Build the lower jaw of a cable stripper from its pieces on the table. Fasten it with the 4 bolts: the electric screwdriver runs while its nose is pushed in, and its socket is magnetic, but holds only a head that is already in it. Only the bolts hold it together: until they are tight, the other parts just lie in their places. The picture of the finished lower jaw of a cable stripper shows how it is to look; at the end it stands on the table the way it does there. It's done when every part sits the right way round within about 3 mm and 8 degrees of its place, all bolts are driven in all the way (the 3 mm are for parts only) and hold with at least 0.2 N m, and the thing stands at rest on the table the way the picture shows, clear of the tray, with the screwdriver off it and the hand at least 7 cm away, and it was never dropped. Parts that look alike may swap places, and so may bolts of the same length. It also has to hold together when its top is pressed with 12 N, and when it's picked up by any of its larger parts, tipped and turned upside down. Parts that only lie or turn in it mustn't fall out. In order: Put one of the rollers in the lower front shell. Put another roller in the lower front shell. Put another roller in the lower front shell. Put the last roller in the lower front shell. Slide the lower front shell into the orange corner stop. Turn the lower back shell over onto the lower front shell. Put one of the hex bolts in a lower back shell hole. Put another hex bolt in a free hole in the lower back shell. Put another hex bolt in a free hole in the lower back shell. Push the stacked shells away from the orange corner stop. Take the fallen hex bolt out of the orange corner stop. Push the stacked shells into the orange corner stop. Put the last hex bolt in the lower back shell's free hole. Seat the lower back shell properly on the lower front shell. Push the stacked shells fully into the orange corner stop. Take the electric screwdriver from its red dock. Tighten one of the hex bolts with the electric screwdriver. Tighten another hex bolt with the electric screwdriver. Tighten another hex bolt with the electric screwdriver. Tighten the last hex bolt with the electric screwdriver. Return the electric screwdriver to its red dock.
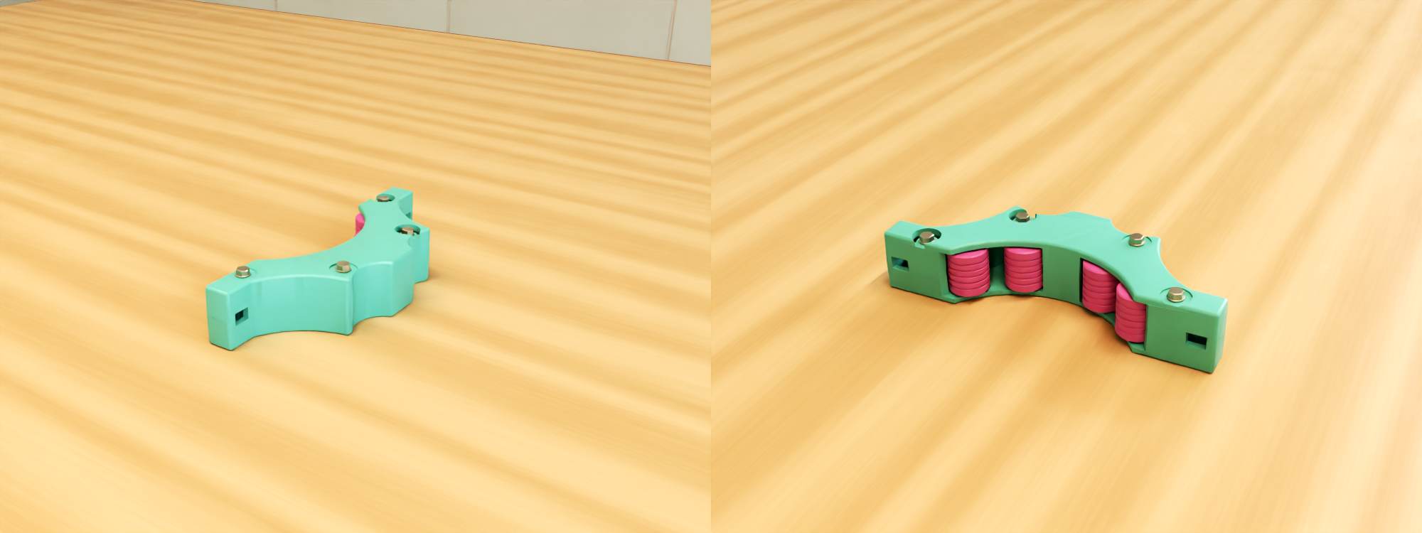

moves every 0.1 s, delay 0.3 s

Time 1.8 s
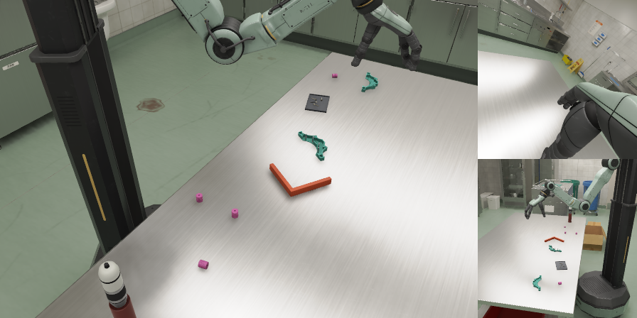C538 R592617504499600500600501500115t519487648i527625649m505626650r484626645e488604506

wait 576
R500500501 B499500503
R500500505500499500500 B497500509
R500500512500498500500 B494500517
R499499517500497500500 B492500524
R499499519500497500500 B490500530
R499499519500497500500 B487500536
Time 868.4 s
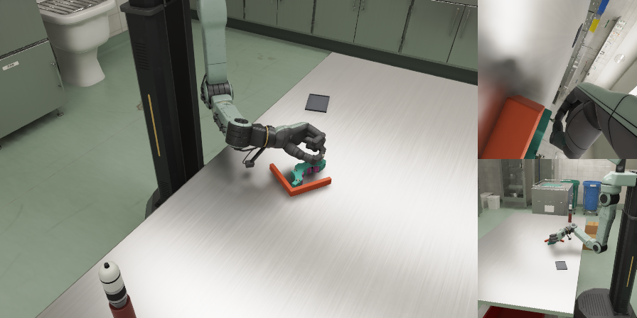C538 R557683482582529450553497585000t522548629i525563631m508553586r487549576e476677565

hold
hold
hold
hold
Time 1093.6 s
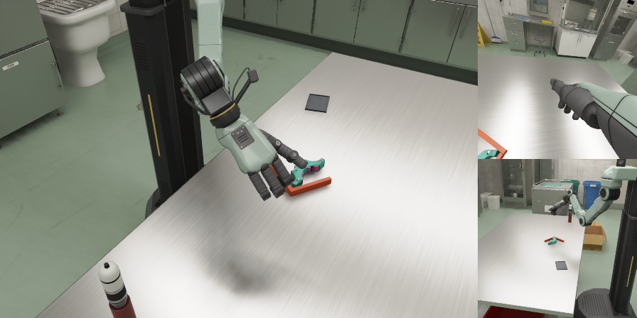C538 R509646423532590530544514411000t580614596i530597626m506602633r483594627e473640503

R469491499502509492500
R479493499502507494500
R488495499501505496500
R495498499
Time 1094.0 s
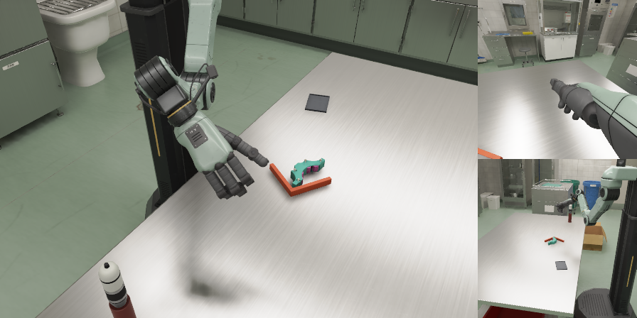C538 R493641421549583526530512406000t580614596i530597626m506602633r483594627e463640504

hold
hold
hold
hold
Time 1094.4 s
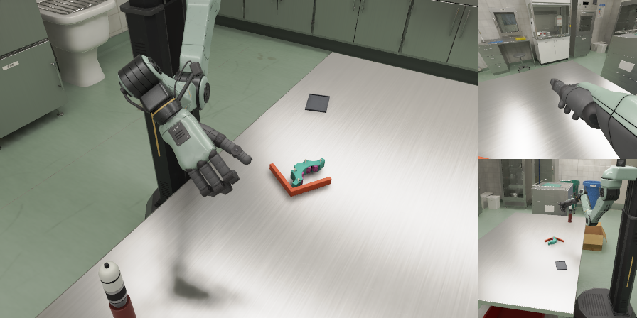C538 R490639420553581525527512404000t580614596i530597626m506602633r483594627e461640505

hold
R500502500
R500507500e500508500
R500514501e500515499
R500520501e500521499
R500524500e500525499
R500529500e500530499
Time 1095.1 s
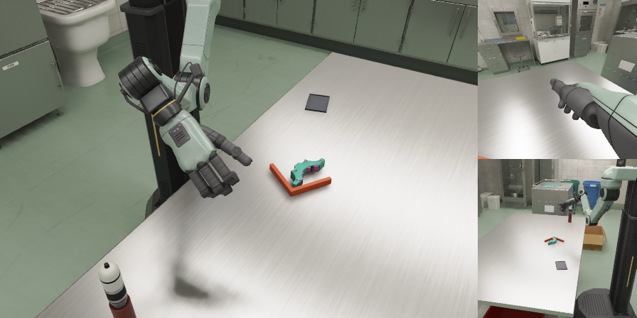C538 R490642420553581525527512404000t580614596i530597626m506602633r483594627e461644505

R500531500e500533498
R500532500e499537497
R500532500e499539495
R500531500e499541494
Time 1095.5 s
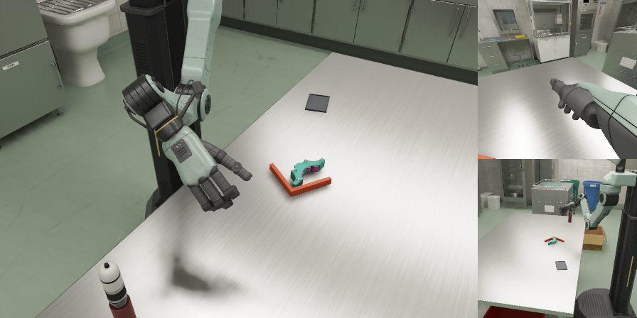C538 R490654420553581525527512404000t580614596i530597626m506602633r483594627e461654506

R500527500e498540492
R500522500e498538490
R500516500e498533489
R500510500e498526490
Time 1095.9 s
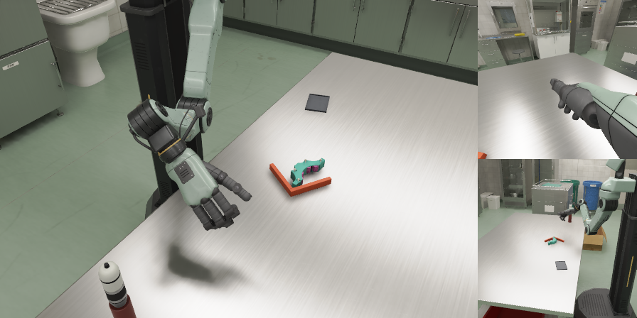C538 R490668420553581525527512404000t580614596i530597626m506602633r483594627e461666508

Re498518491
hold
hold
hold
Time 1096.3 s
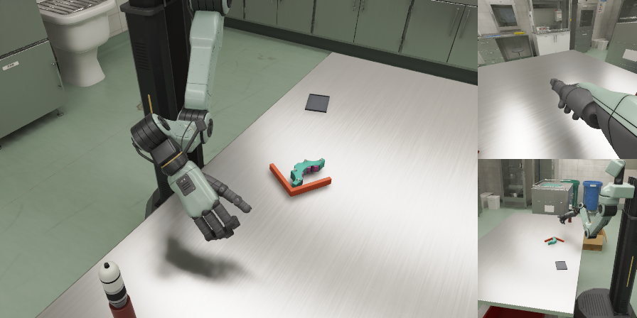C538 R490674420553581525527512404000t580614596i530597626m506602633r483594627e461674506

hold
hold
hold
hold
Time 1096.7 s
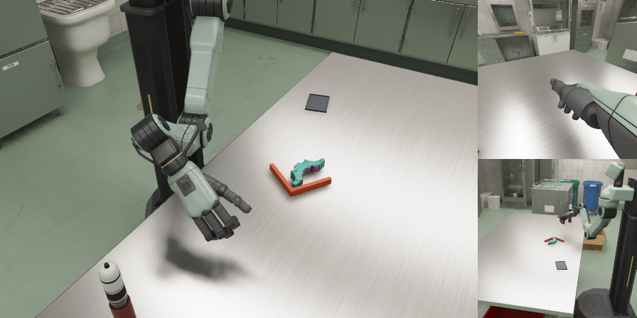C538 R490674420553581525527512404000t580614596i530597626m506602633r483594627e461674505

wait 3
R500498499
R499494496500501499500
R497488490500503497500
R494480483501505496500
R492473477501506495500
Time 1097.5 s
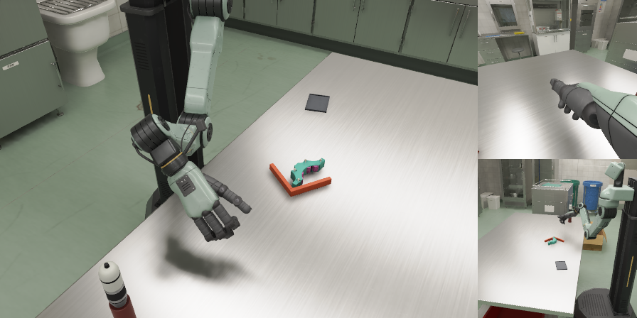C538 R490673419554581525526512404000t580614596i530597626m506602633r483594627e460674504

R492467472500507494500
R491465469500508493500
R490465468500508493500
R489466467499508492500
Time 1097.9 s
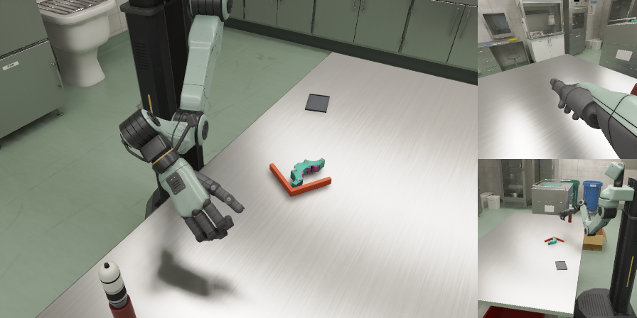C538 R487661409562576521519511402000t580614596i530597626m506602633r483594627e457665497

R487467467499509492500
R485469466499510491500
R484472463498511491500
R482475462498512491500
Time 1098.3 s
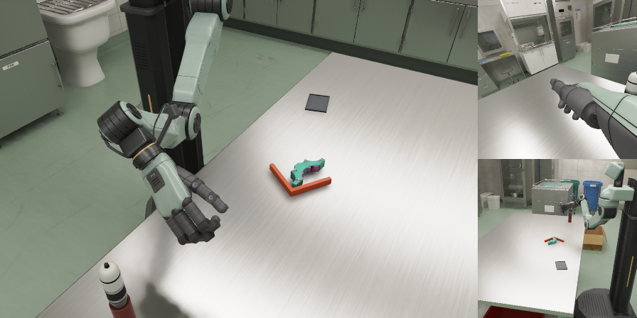C538 R484648396571569514510510401000t580614596i530597626m506602633r483594627e454656490

R481478462498513490500
R479482464497513489500
R477486465496514488500
R476489468495514488500
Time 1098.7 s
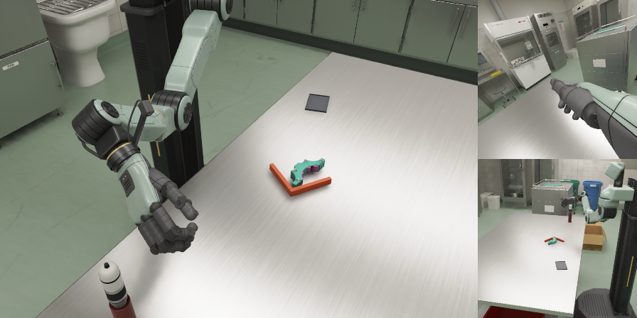C538 R476634377583556499493508401000t580614596i530597626m506602633r483594627e448640483

R475491471495514489500
R475493475495514489500
R475496479494514489500
R475503483494514489500
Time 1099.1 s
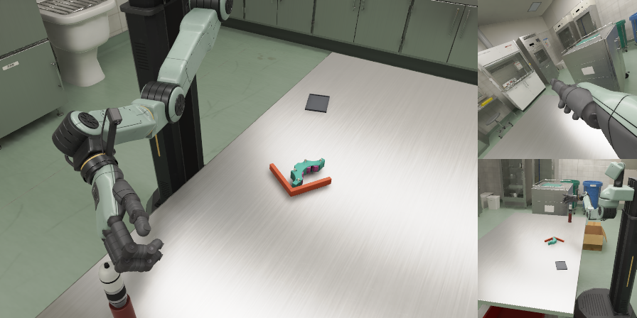C538 R467628363589542483478506403000t580614596i530597626m506602633r483594627e445635482

R475510486494514489500
R475517488493514489500
R476525490492514490500
R476531492492513491500
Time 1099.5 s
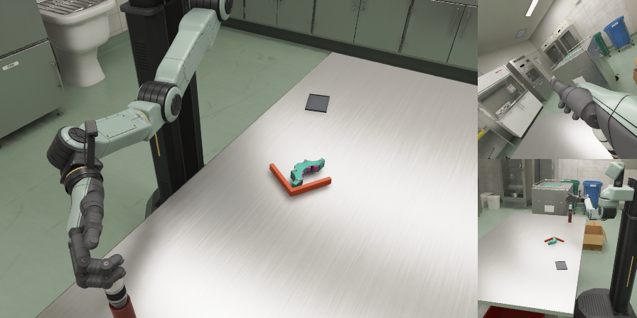C538 R454627353589523460458503409000t580614596i530597626m506602633r483594627e443637483

R478532495493511491500
R481528498494509493500
R487520499496507496500
R493512499498504497500
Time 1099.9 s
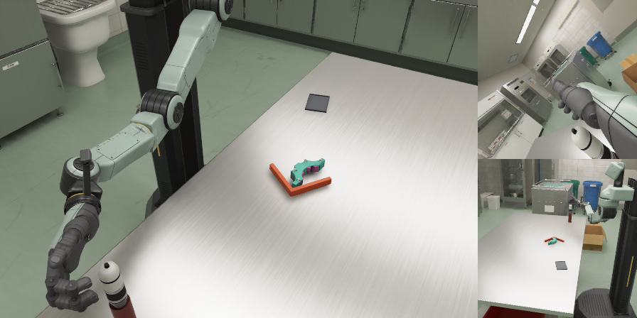C538 R443638348582505443443501418000t580614596i530597626m506602633r483594627e443645487

R498505500
hold
hold
hold
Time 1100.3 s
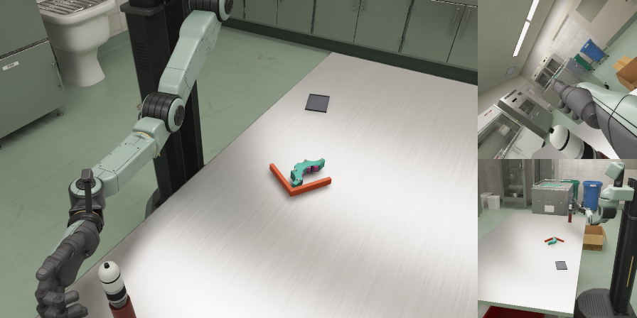C538 R439644348578499437437500422000t580614596i530597626m506602633r483594627e443647488

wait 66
R503499501
R508499503
R515500505
R521501508
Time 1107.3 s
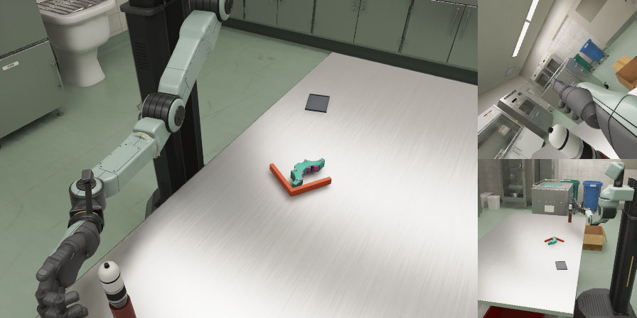C538 R440644348578499437437500422000t580614596i530597626m506602633r483594627e444648489

R523501509
R521501508i500498499m500497499r500497499
R517500506i500487493m500485493r501486493
R513500505i499485492m500483491r501484491
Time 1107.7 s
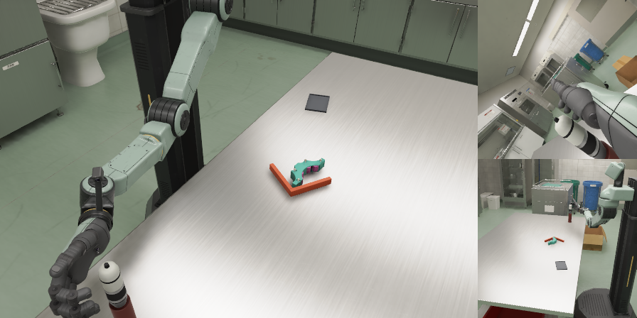C538 R447644351578499437437501422000t580614596i530597626m506602633r483594627e448656492

R508500504i499486491m500484490r501485490
R505500502i500488489m500487488r501488488
R503500501i500489489m500488488r500489488
Ri500491488m500490487r500499500
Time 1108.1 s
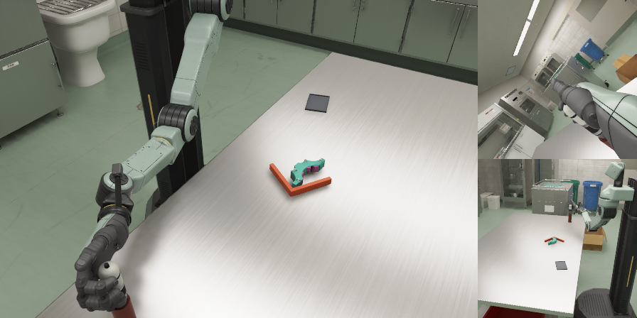C538 R453645353578499437437501422000t580614596i529583618m506586625r483579618e452661495

Ri500496496m500492487r500503504
R500501501i500502503m500492486
R500501500t499500499i500499499m500499499r500498498
R500501499500501500500t498501499i500499498m500499499r500498498
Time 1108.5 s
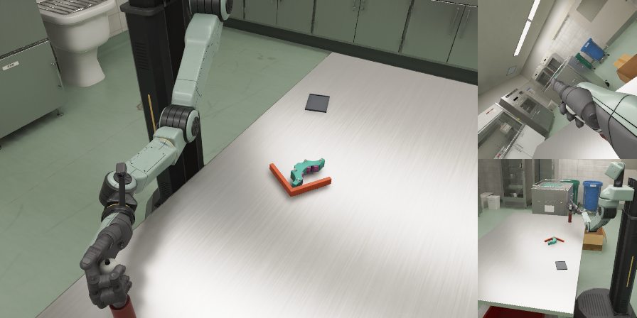C538 R454644353578499437437500422000t580614596i529570605m506570609r484571611e452661495

Rt496502499m500499498r500497497
R500500500t495503499i500498497m500499497r500497497
R500500499t494503499i500498497m500498497r500497496
R500500499t494502499i500498497r500497496
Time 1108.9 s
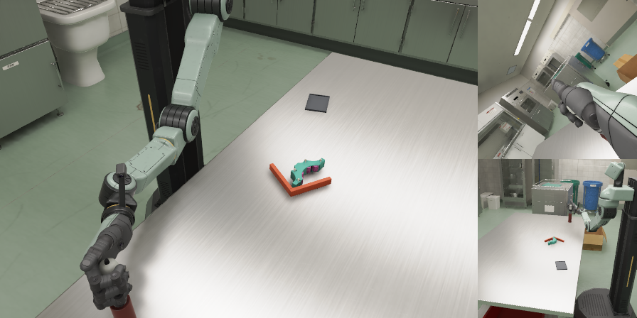C538 R455644353578500438438500422000t578615595i529569605m506567605r484571611e452660494

R501500499t495502499i500498497m500499497
R501500499m500499497r500498498
R501500498t498501499i500498497m500499497r500498498
R501500497m500499497r500498498
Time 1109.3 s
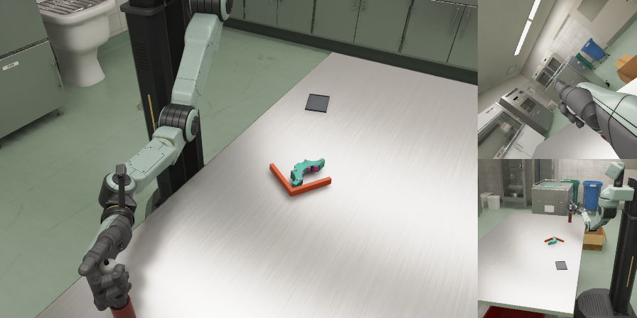C538 R455644352578500437437500422000t570618594i530567602m506565603r484568607e452660494

Rt498500500m500499497r500498498
R501501498t499500500i500499497m500499497r500498498
R501501497i500499497m500499497r500498498
Ri500499497m500499497r500498498
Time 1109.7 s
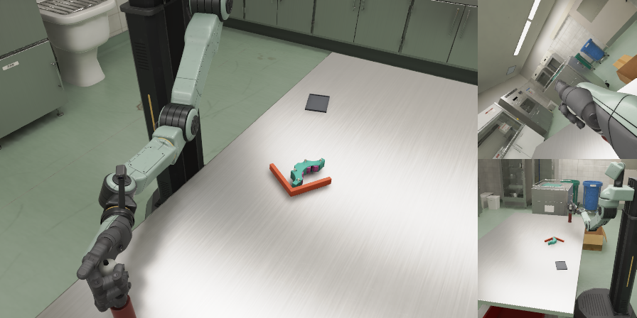C538 R454644351578500437437500422000t568619593i529565600m507563601r484566605e452659493

R502501498i500499497m500499497r500499498
R502501498i500499497m500499497r501499498
R502501498m500499497
R501501497i500499497m500499497r500499498
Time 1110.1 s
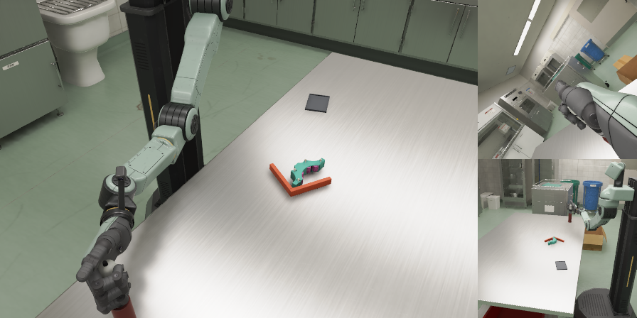C538 R454644350578500437437499422000t567619593i529564597m507561599r484564603e452658492

R501501497m500499497r500499498
R501500498i500499497m500499497r500499498
R501500498m500499497r500499498
Ri500499497m500499497r500499498
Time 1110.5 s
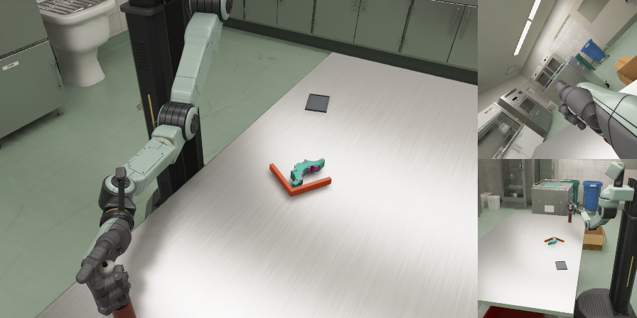C538 R455644349578500437437500422000t567619593i529562596m507559597r484562601e452657491

R500500498m500499497r500499498
R500501498i500499497m500499497r500499498
R500501498m500499497r500499498
R501500498i500499497m500499497r500499498
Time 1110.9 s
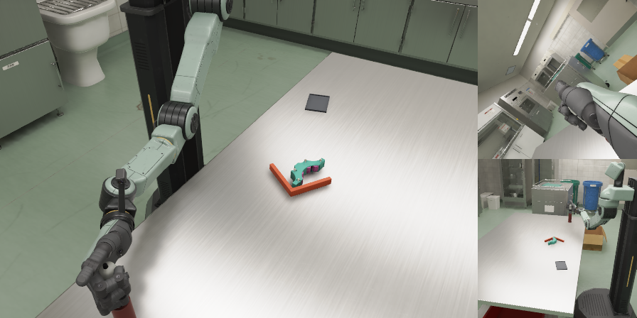C538 R455644348578500437437500422000t567619593i529560594m507557595r484561599e452656491

R500500498m500499497r500499498
R500500497i500499497m500499497r500499498
Rm500499497r500499498
R500500498i500499497r500499498
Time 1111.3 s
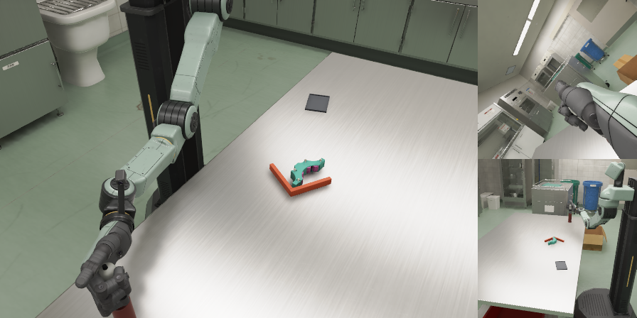C538 R455644347578500437437500422000t567619593i529559593m507555593r484559597e452654490

R500500498m500499497r500499498
R501500498i500499497r500499498
R501500498m500500497r500499498
Ri500499497m500500497r500499498
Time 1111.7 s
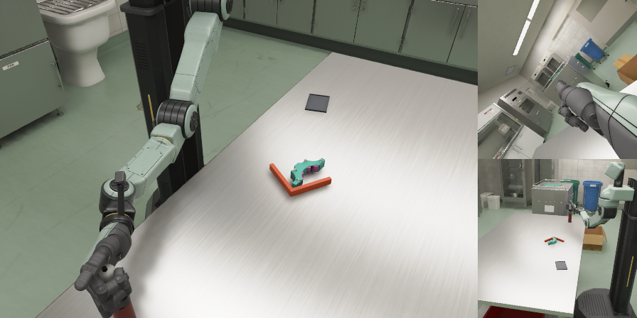C538 R455644346577500437437500423000t567619593i529557592m507553591r484557595e452653489

R501500499m500500497r500499498
Rm500500497r500499498
Ri500499497m500500497r500499498
Rm500500497r500499498
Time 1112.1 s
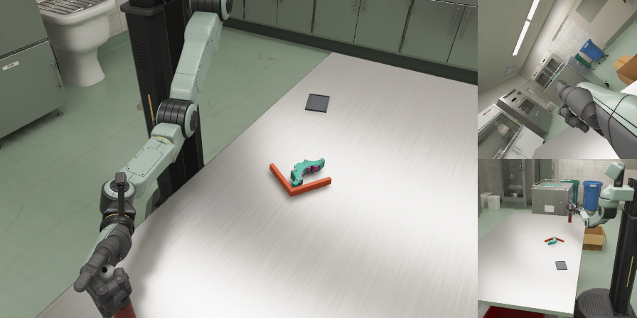C538 R455644346577500436436500423000t567619593i529556590m507552590r484556593e452653489

Rm500500497r500499498
Ri500499497m500500497r500499498
Rm500500497r500499497
Rm500500497
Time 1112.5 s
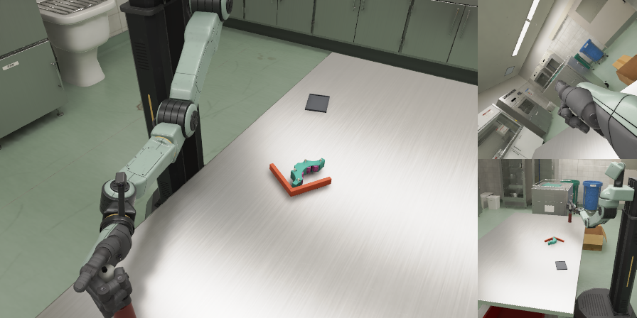C538 R455644346577500436436500423000t567619593i529554589m507551589r484554592e452653489

Ri500500497m500500497
Rr500499497
Ri500500497m500500497
hold
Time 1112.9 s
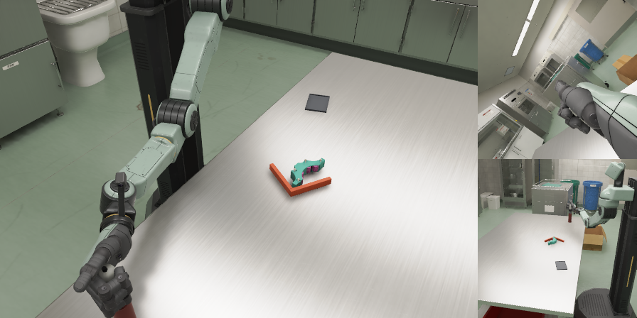C538 R455644346577500436436500423000t567619593i529553589m507550588r484553591e452653489

Ri500500497m500500497
hold
Rm500500496
Ri500500497r500499497
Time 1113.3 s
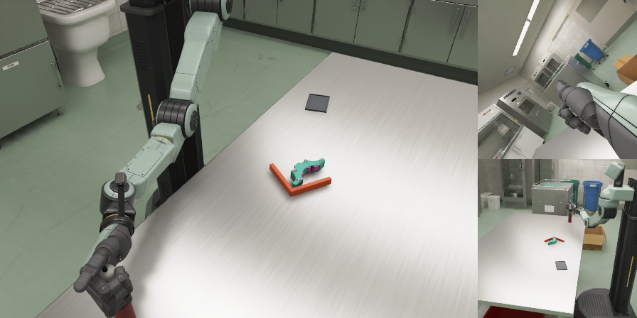C538 R455644346577500436436500423000t567619593i529553588m507549588r484552591e452653489

hold
hold
Ri500500497
R500500500
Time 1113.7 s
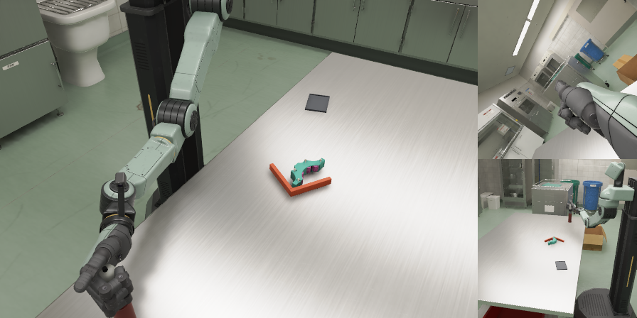C538 R455644346577500436436500423000t567619593i529553588m507548587r484552590e452652489

hold
Ri500500497m500500496
hold
hold
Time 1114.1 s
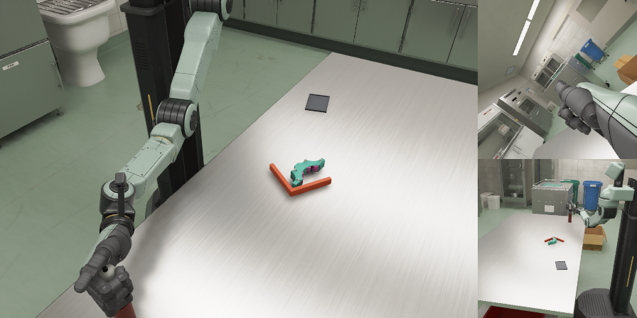C538 R455644346577500436436500423000t567619593i529552587m507548587r484551590e452652489

Ri500500497
hold
hold
hold
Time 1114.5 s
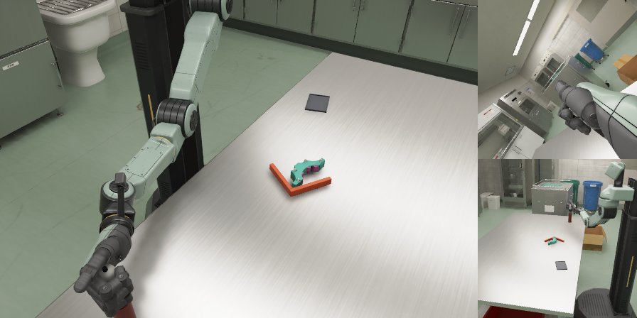C538 R455644346577500436436500423000t567619593i529552587m507548586r484551590e452652489

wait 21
Rm500500496
hold
Ri500500497
hold
hold
Rr500500497
hold
R500498500
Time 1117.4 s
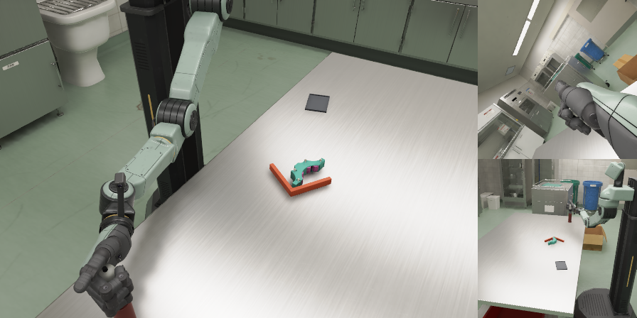C538 R455644346577500437437500423000t567619593i529551587m507547586r484551590e452652489

R500493500i500500497r500500497
R501488500
R501482500i500500496r500500497
R501478501
R500476501m500500496r500500497
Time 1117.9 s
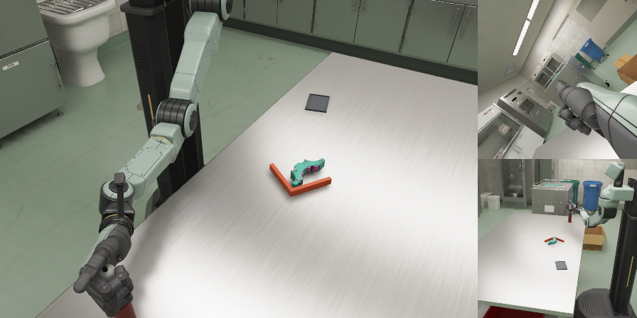C538 R455643345577499437437501423000t567619593i529551587m507547585r485550589e452652488

R499475500
R499474500r500500497
R499474500m500501496
R499474500i500500496r500500497
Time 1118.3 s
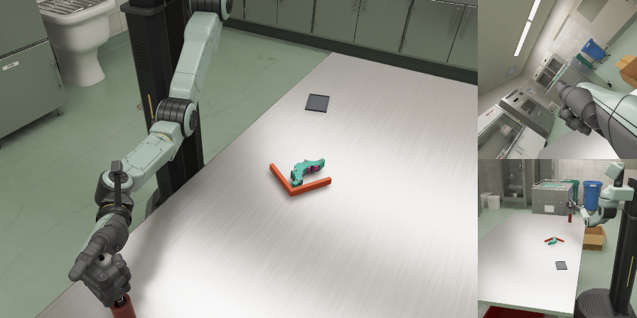C538 R455634346578499437437500422000t567619593i529550586m507546585r485550589e452651488

R500475500
R500476501r500500497
R501477501m500501496
R501481501r500500497
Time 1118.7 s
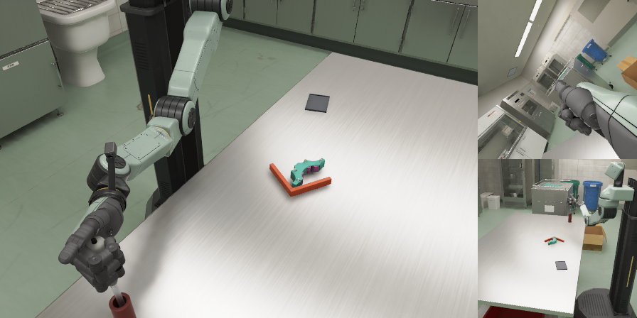C538 R455623345578499437437500422000t567619593i529550585m507546584r485549588e451647486

R500486501
Rm500501496r500500497
R500497501
Rr500500497
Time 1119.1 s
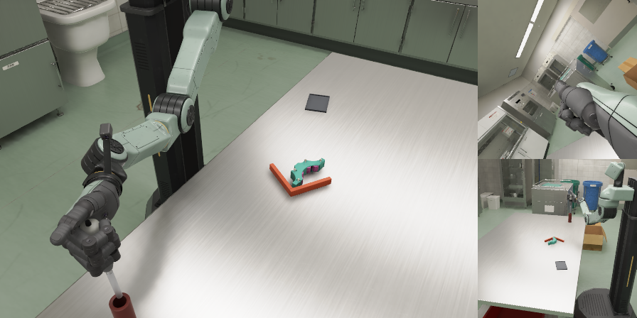C538 R455614345578499437437500422000t567619593i529549585m507546584r485549588e451645485

Rm500501496
R500499500
Rr500500497
hold
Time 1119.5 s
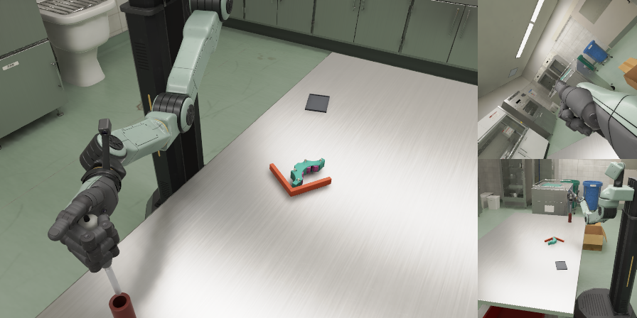C538 R455613346578499437437500422000t567619593i529549585m507545584r485548588e451645485

hold
Rm500501496
hold
R500499501501500501500
Rr500500497
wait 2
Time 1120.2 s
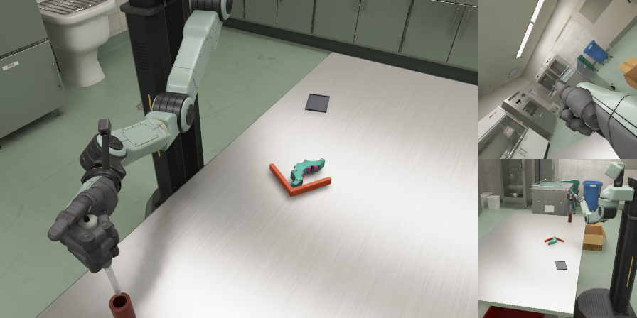C538 R455614345578499437437500422000t567619593i529549585m507545583r485548587e451645485

hold
Ri500500496
hold
Rm500501496
Rr500500497
Ri500501496m500501496
